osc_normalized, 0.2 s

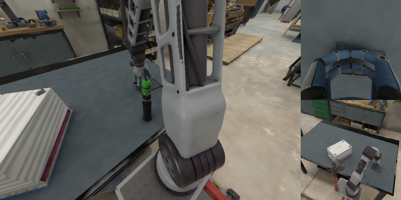R 760 -183 17, 3 -13 -99, 14 -98 13, 0, tips 18 -8 130, 18 7 130, -18 9 131, -18 -9 131. Base. Camera 311 138 433, 53 -45 -72, -65 -76 0

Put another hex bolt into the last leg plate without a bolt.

[0.000, 0.000, 0.007, 0.000, 0.000, 0.000, 1.00, 0.000, 0.000, 0.000, 0.000, 0.000, 0.000, 0.000, 0.000, 0.000, 0.000, 0.000, 0.000, 0.000, 0.000, 0.000]
